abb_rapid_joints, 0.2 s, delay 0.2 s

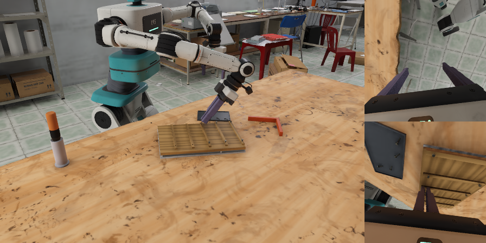R joints 88 16 -113 46 -73 107 0, 483 -256 53, -51 -26 -82, 46 -89 -1, 6. L joints 103 67 -115 121 -93 77 -50, 376 299 62, 0 1 -100, -97 23 0, 116. Torso joints 305. Base. Camera 751 -1279 580, -30 84 -45, 94 34 0
T_ROB_R: MoveAbsJ [88.3,16.0,-113.2,46.2,-73.2,106.8,0.3], vmax, fine, tool0;
T_ROB_R: g_MoveTo 6.0;
T_ROB_L: MoveAbsJ [102.7,67.3,-114.7,121.5,-92.9,76.6,-50.0], vmax, fine, tool0;
T_ROB_L: g_MoveTo 115.8;
Set_torso [305.1];
Set_base [0.0,0.0,0.0];

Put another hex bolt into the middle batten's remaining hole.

T_ROB_R: MoveAbsJ [87.6,15.6,-113.4,45.1,-73.5,106.4,-0.3], vmax, fine, tool0;
T_ROB_R: g_MoveTo 0.0;
